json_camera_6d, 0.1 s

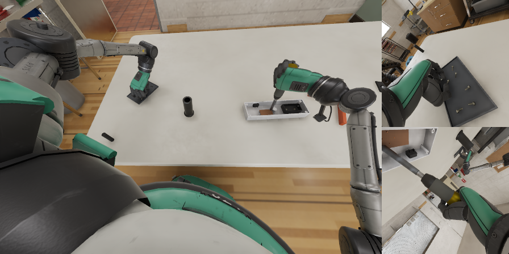R 319 -212 448, 11 -85 51, -95 7 31, 0, tips 35 63 103, 20 36 70, 5 35 70, -9 31 65, -22 30 62. L -250 -167 673, 4 50 87, 63 -68 37, 4, tips 18 -33 106, 19 -61 108, 6 -43 74, -9 -40 66, -21 -39 60. Base. Head 26 54. Camera 498, -6 -48 -88
{"right": {"position": [0.319, -0.212, 0.448], "rotation": [0.303, 0.516, 0.801, -0.947, 0.069, 0.314], "gripper": 0.000, "thumb": [0.035, 0.063, 0.103], "index": [0.020, 0.036, 0.070], "middle": [0.005, 0.035, 0.070], "ring": [-0.009, 0.031, 0.065], "little": [-0.022, 0.030, 0.062]}, "left": {"position": [-0.250, -0.167, 0.673], "rotation": [-0.773, -0.534, 0.343, 0.634, -0.682, 0.366], "gripper": 0.004, "thumb": [0.018, -0.033, 0.106], "index": [0.019, -0.061, 0.108], "middle": [0.006, -0.043, 0.074], "ring": [-0.009, -0.040, 0.066], "little": [-0.021, -0.039, 0.060]}, "base": [0.000, 0.000, 0.000], "head": [0.446, 0.941]}

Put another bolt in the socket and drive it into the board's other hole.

{"right": {"position": [0.297, -0.208, 0.454], "rotation": [0.436, 0.488, 0.756, -0.893, 0.131, 0.430], "gripper": 0.000, "thumb": [0.034, 0.067, 0.101], "index": [0.022, 0.043, 0.055], "middle": [0.005, 0.043, 0.058], "ring": [-0.011, 0.042, 0.055], "little": [-0.022, 0.039, 0.047]}, "left": {"position": [-0.250, -0.166, 0.675], "rotation": [-0.773, -0.534, 0.343, 0.634, -0.681, 0.366], "gripper": 0.004, "thumb": [0.018, -0.033, 0.106], "index": [0.018, -0.061, 0.108], "middle": [0.006, -0.043, 0.074], "ring": [-0.009, -0.040, 0.066], "little": [-0.021, -0.039, 0.059]}, "base": [0.000, 0.000, 0.000], "head": [0.445, 0.941]}
